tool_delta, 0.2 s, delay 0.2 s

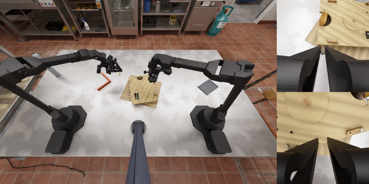R 95 552 414, 0 100 0, 9 0 100, 14. L -132 512 481, 64 77 9, 16 -1 -99, 6. Head 0 60. Camera 1412, 0 87 50, 100 0 0

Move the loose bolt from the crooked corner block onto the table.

R499490500500500531500 L500500500500500500494
